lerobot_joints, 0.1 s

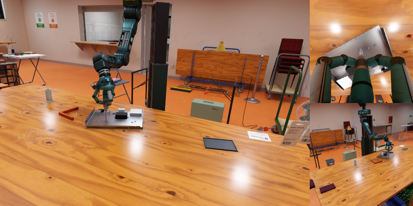R joints -63 27 75 30 -75 128, 257 469 121, 2 1 -100, 41 -91 0, 24, tips 0 -21 136, 18 11 136, -16 9 136. Torso joints 747. Base. Camera 199 1485 494, -19 -92 -34, -98 19 5
{"j1.pos": -63.4, "j2.pos": 26.9, "j3.pos": 74.8, "j4.pos": 30.3, "j5.pos": -74.9, "j6.pos": 128.0, "grip.pos": 16, "thumb_x.pos": 0.0, "thumb_y.pos": -21.2, "thumb_z.pos": 136.2, "index_x.pos": 18.3, "index_y.pos": 10.6, "index_z.pos": 136.0, "middle_x.pos": -15.8, "middle_y.pos": 9.1, "middle_z.pos": 135.7, "t1.pos": 746.9, "forward.pos": 0.0, "left.pos": 0.0, "turn_left.pos": 0.0}

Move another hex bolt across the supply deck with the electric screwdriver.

{"j1.pos": -63.7, "j2.pos": 26.8, "j3.pos": 74.9, "j4.pos": 30.1, "j5.pos": -74.8, "j6.pos": 128.3, "grip.pos": 6, "thumb_x.pos": 0.0, "thumb_y.pos": -5.3, "thumb_z.pos": 125.0, "index_x.pos": 2.3, "index_y.pos": -5.5, "index_z.pos": 121.0, "middle_x.pos": -1.9, "middle_y.pos": -4.8, "middle_z.pos": 121.8, "t1.pos": 746.9, "forward.pos": -0.1, "left.pos": 0.0, "turn_left.pos": 0.0}
